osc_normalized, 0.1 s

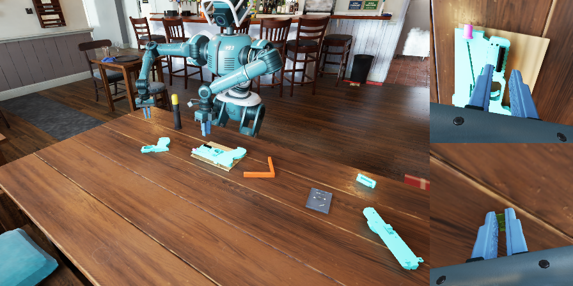R 364 -403 787, 0 0 -100, 71 -71 0, 11. L 445 140 868, 3 -2 -100, -100 6 -3, 21. Base. Camera 1280 825 1443, -69 -52 -51, -59 80 -3

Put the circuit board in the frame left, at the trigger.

[0.015, 0.039, 0.068, 0.025, 0.010, -0.050, 0.85, -0.001, -0.029, 0.037, -0.047, -0.039, -0.098, 0.61, 0.000, 0.000, 0.000]
